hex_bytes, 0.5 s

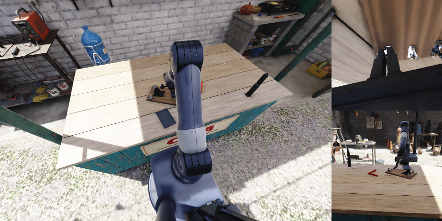R 89 664 563, 29 96 -1, 2 0 100, 6. Base. Camera 1469, 0 82 57, 100 0 0

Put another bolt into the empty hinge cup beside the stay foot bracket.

819807853800800800FF9800800800
